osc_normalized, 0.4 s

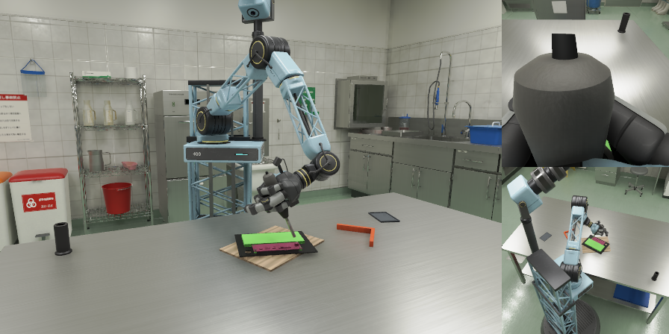R 692 232 148, 40 -83 -40, -91 -42 -3, 0, tips 0 -1 169, 30 -38 66, 0 -18 99, -30 -37 65. Base. Camera 1651 323 444, -98 -9 -17, -9 100 0

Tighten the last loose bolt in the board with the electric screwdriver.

[0.075, -0.117, 0.170, -0.182, -0.078, 0.001, 1.00, 0.000, 0.000, 0.000, 0.000, 0.000, 0.000, 0.000, -0.006, -0.006, 0.000, 0.000, 0.000, 0.000, 0.000, 0.000]
